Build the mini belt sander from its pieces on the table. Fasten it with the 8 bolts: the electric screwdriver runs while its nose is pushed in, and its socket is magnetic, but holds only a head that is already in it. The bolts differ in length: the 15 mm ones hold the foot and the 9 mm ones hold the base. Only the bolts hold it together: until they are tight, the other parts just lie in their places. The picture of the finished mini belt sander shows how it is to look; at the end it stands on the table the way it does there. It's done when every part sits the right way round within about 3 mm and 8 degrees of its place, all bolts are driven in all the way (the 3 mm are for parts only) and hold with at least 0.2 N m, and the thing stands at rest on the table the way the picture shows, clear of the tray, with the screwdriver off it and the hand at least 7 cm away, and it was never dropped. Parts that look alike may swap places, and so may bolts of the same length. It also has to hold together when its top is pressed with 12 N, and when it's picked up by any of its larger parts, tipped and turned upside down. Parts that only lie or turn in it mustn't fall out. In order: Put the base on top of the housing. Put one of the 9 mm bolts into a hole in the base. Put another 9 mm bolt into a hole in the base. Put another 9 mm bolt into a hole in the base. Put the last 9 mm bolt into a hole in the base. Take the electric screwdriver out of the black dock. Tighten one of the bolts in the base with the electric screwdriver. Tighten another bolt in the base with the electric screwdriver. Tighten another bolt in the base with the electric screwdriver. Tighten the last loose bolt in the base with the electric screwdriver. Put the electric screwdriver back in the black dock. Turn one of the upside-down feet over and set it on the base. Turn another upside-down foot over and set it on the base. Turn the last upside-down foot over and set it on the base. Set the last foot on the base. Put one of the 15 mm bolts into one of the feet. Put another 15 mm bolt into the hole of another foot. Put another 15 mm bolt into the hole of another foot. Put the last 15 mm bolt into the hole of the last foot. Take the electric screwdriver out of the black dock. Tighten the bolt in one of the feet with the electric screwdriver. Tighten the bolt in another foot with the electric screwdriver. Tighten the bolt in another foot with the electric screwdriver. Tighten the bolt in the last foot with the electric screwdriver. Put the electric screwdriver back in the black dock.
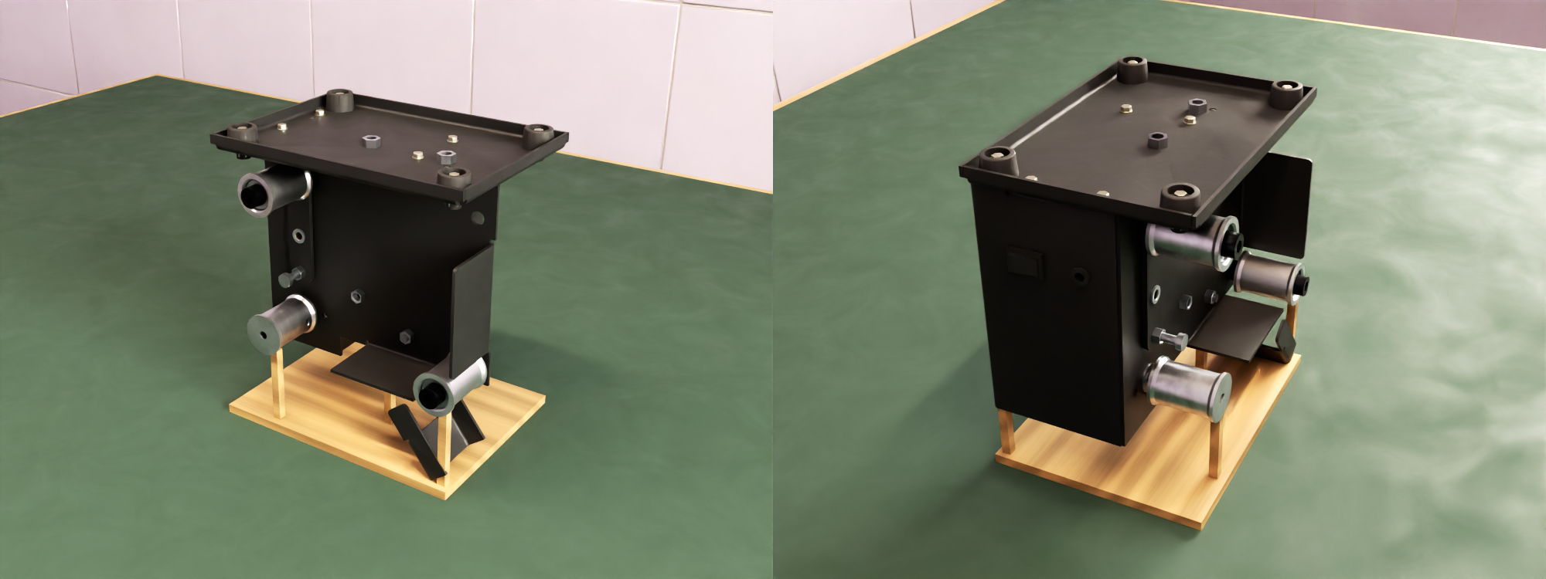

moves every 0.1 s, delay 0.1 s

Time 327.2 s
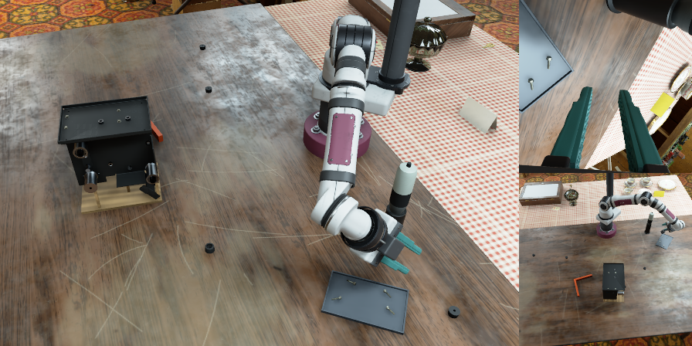C542 R573681390564574523551438560030

R517507487479474498500
R517508487480474498500
R516508487480473498500
R517508488480473498500
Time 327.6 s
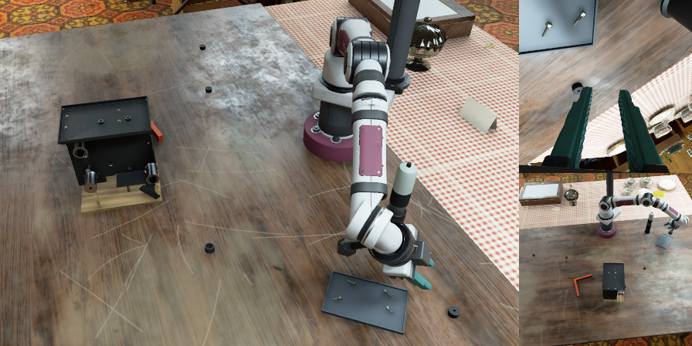C542 R580684385556579524518460590030

R519508489481473498500
R518508489483475498500
R516508489484477498500
R513510491487481498500
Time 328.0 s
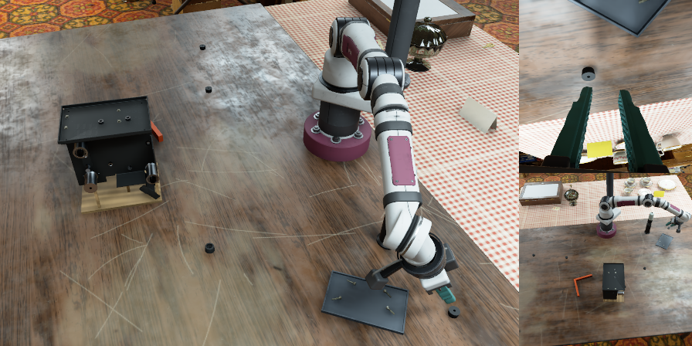C542 R587688380549584523479486597030

R510513494491486499500
R505514497495493499500
R502513499
R500508500499500500500
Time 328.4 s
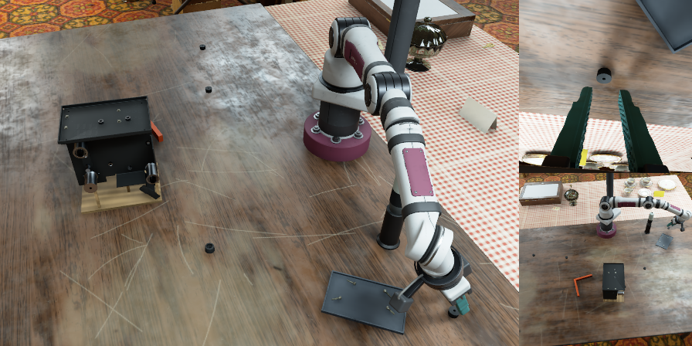C542 R591693378545586522458499591030

hold
R500500500
hold
hold
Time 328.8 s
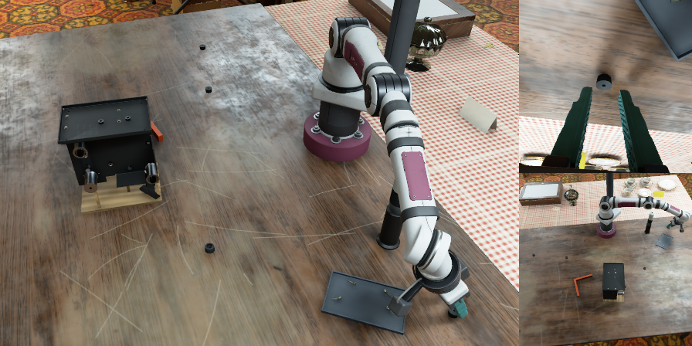C542 R592695378545587521458500591030

hold
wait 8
R501503500
R502507500
R503509499
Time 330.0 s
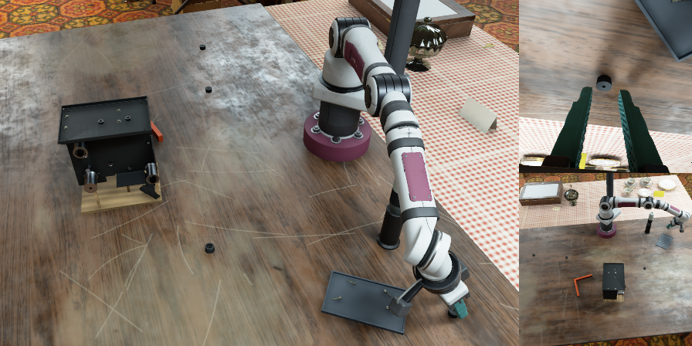C542 R592696378545587521458500591030

R503510499
R502509499
R501505499
R500503500
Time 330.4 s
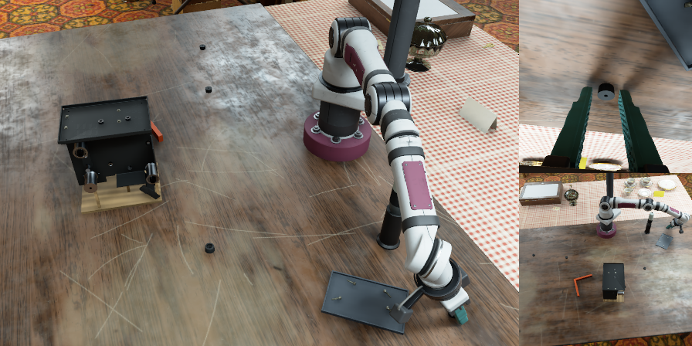C542 R593700378545587521458500591030

R500502500500500500483
R499502500
hold
hold
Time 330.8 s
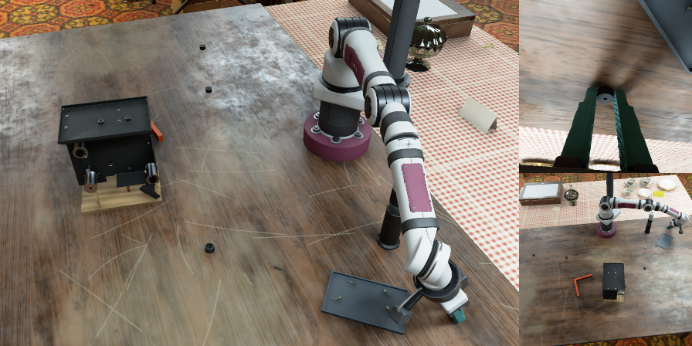C542 R593701378545587521458500591019

R500500500
R500498499498500505492
R499496499495500511500
R499496500492500516500
R500497500491500520500
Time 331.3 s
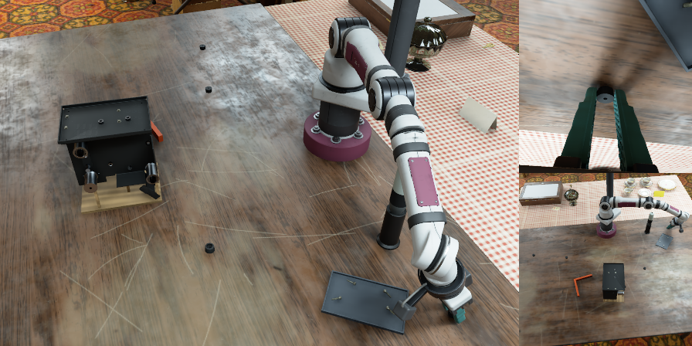C542 R592700377539590518458500591019

R500497500490500523500
R500497501488499526500
R500498501487499527500
R500499500487500528500
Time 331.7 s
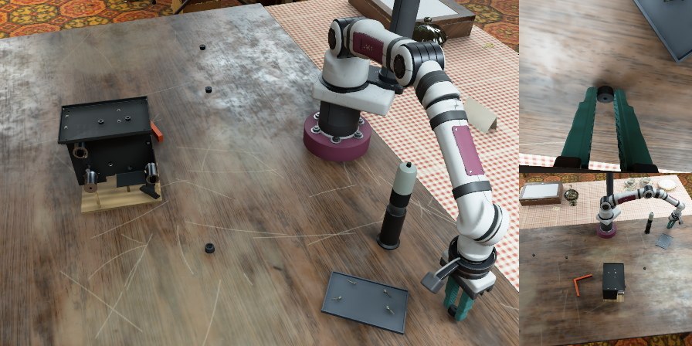C542 R592699378507600504458500591019

R500499499487500529500
R500499500487500529500
R500499499486500528500
R500500499486500528500
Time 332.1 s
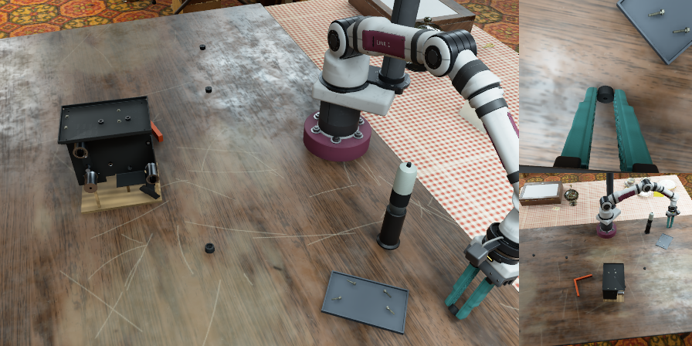C542 R592699377467593485457499590019

R500501500487500526500
R500502500489501523500
R500503500490501520500
R499504500492500517500
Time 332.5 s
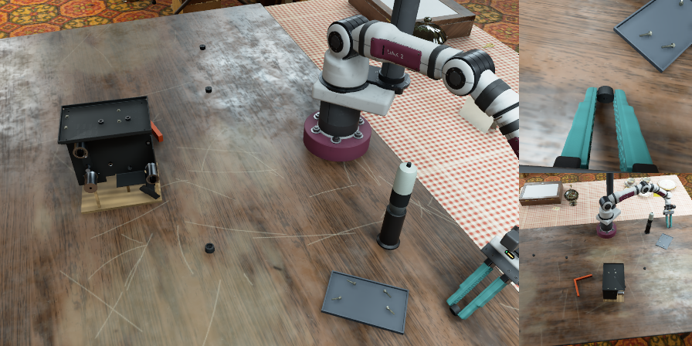C542 R592699377436571470458500591019

R499504500495500511500
R499503500498500504514
R499502500500500501504
R499500500500500500500
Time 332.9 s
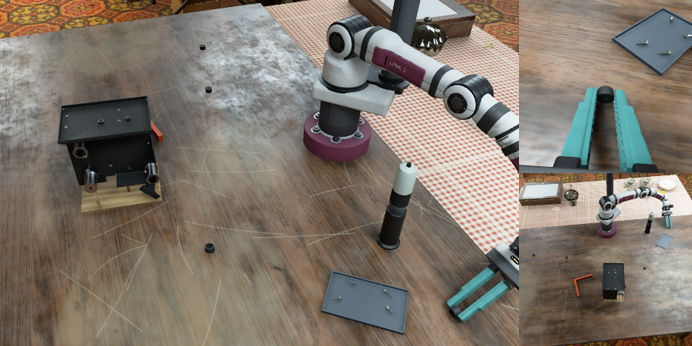C542 R592700377426557465458500591019

hold
hold
hold
hold
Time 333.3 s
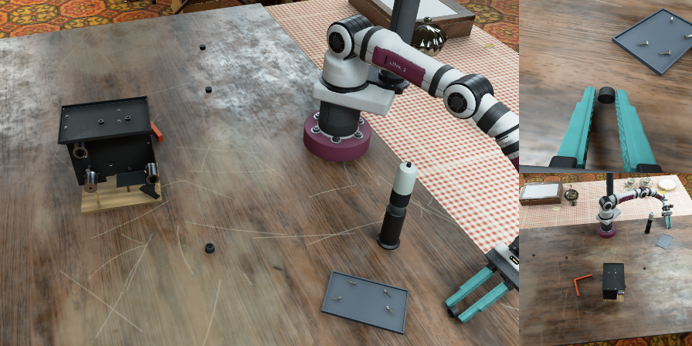C542 R592700377426557465458500591023

R500500500503500495500
R500500500506500489500
R499500500508500483500
R499500500510500478500
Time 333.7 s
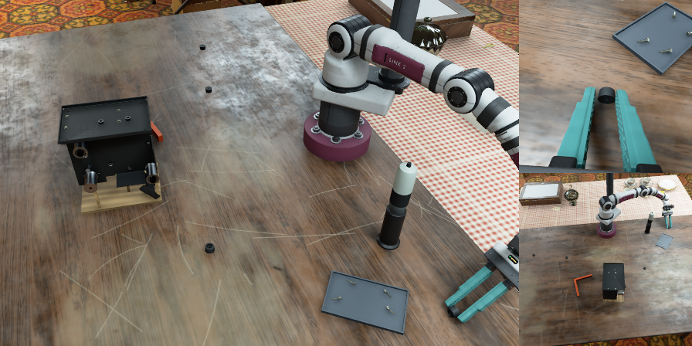C542 R592700377430564468458500591023

R499501500512500475500
R499501500513500473500
R499500500514501471500
R498500499515501470500
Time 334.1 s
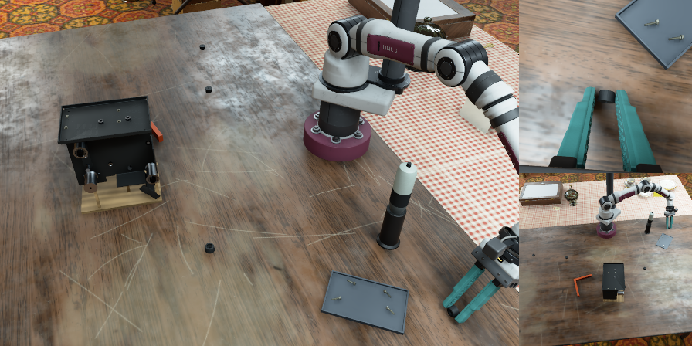C542 R591701377457588480457500590023

R498500499514500471500
R498500499513500471500
R498500499513500473500
R499500499512500475500
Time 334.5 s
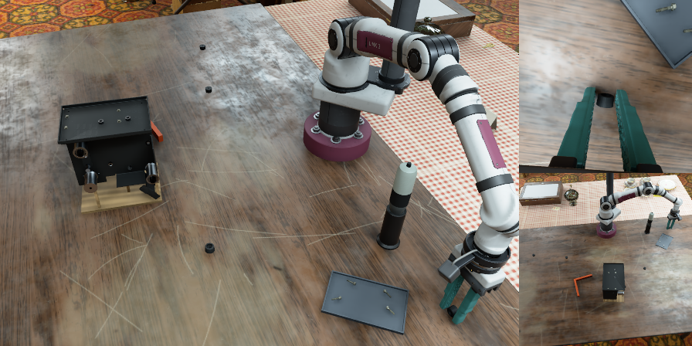C542 R591701377498600500458500591023

R499501500510499478500
R499501500508499481500
R500501500505500488500
hold
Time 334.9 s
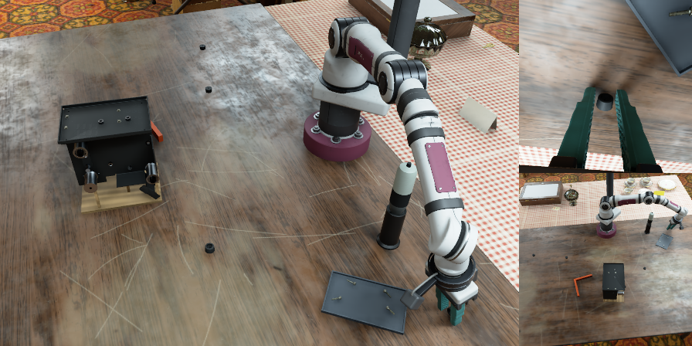C542 R590700377530594514457500590023

hold
hold
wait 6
R498500500501503500500
R497501500501506500490
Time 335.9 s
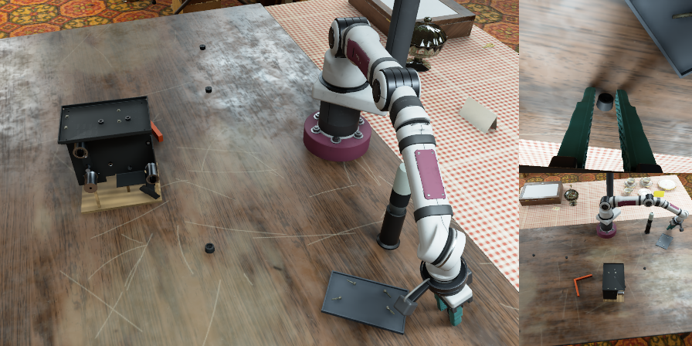C542 R590701377534593516458500591023

hold
hold
hold
hold
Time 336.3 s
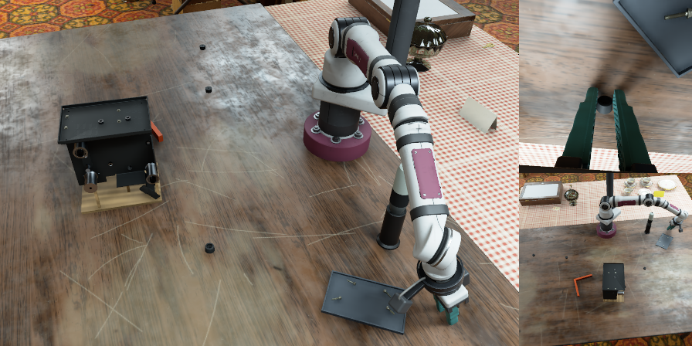C542 R590701377535593515463499593018

R500498500500500500494
R500495500
R500491500
R500489500
hold
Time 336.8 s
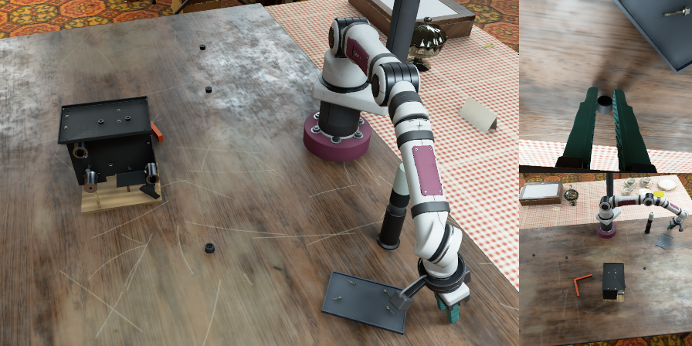C542 R590699377535593514463500593017

R500498500
hold
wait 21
R499498500
R497492500
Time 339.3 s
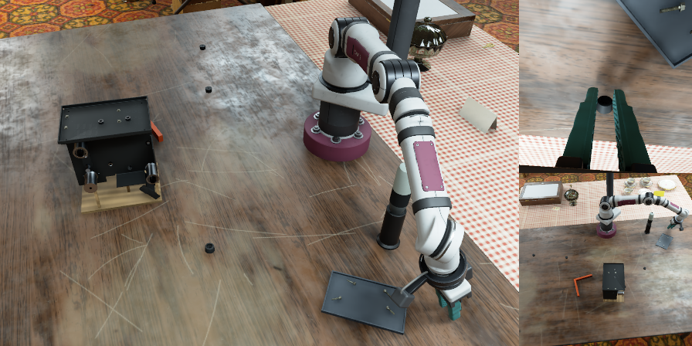C542 R590697377535593515463499593017

R493484500500501502500
R484476503500501504500
R475470505500501505500
R468465506501502507500
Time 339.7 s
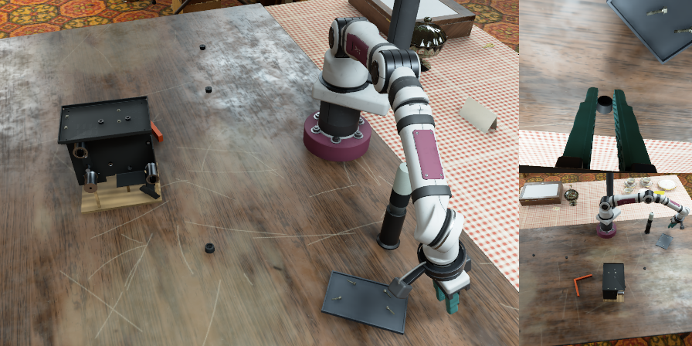C542 R586691377532594513464499593017

R464463506502503508500
R462463507502504509500
R460465508502504510500
R458467510502504510500
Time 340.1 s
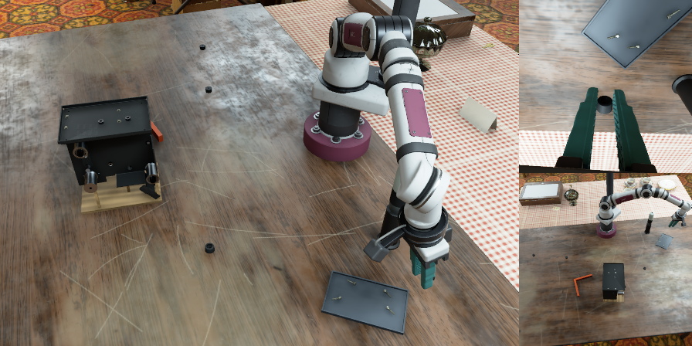C542 R571675379523596513469495595017

R456469512502505511500
R454473513502507511500
R453478513502507512500
R451480514502507512500
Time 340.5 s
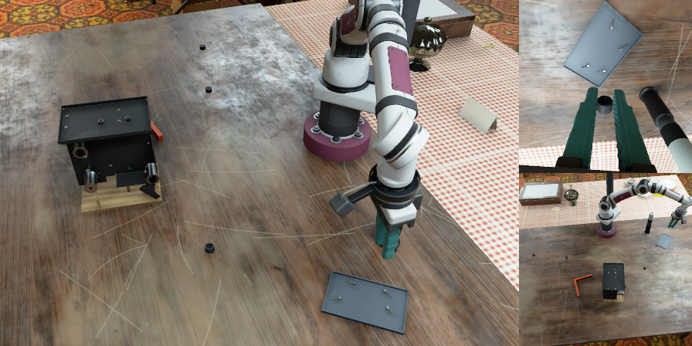C542 R553662384510599513478490597017

R450481515502508513500
R450483514502508513500
R449486513502508514500
R449490514502508514500
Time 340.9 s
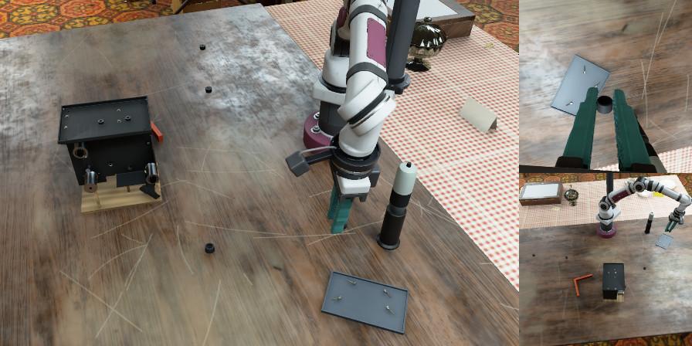C542 R532654390495599514491485598017

R449492516503508514500
R449495519503508514500
R449497521502508515500
R450498521502508515500
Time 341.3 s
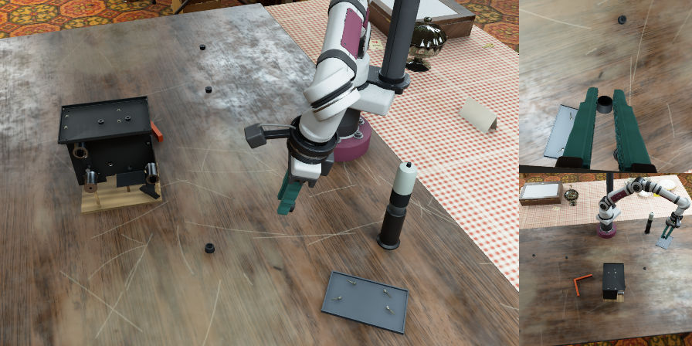C542 R511651397478596519506482598017

R450499521503507515500
R450499520503507515500
R449498518503507515500
R449499517503507515500
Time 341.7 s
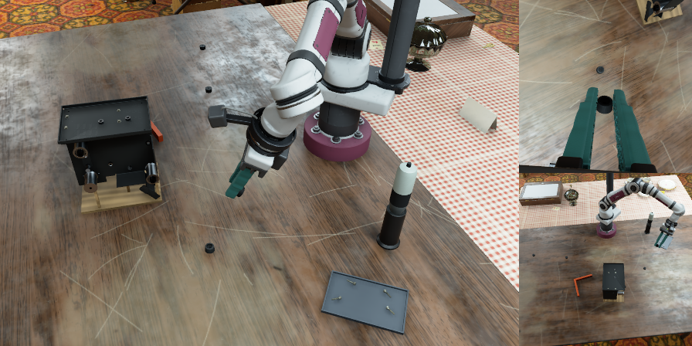C542 R490650406461589525520482596017

R449501518503507515500
R448501521503507515500
R449500523503507515500
R450499522503506515500
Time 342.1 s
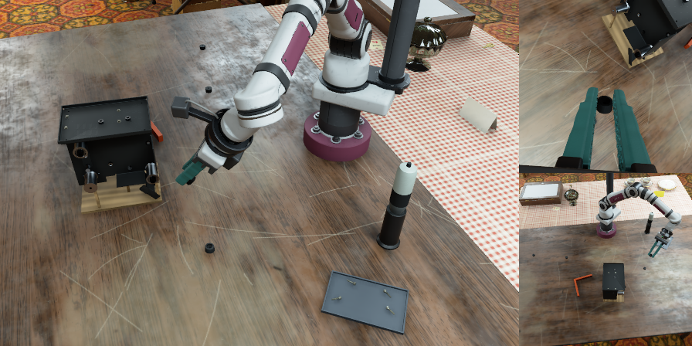C542 R468650414447578534534483592017

R449498520503505515500
R450497519503505515500
R450496520503505515500
R451495520503505515500
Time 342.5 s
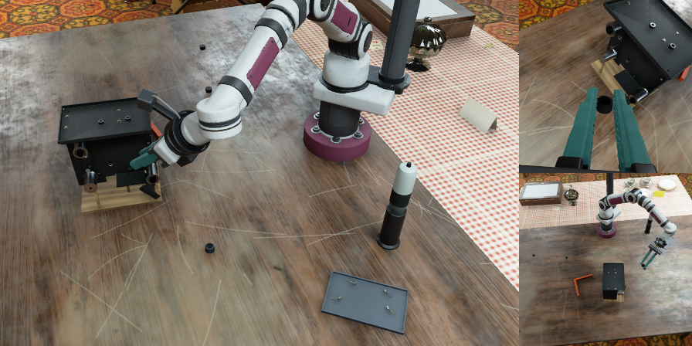C542 R447649423436565542545487588017

R453493521503504515500
R453492522503504515500
R453493523504504514500
R456494524504504513500
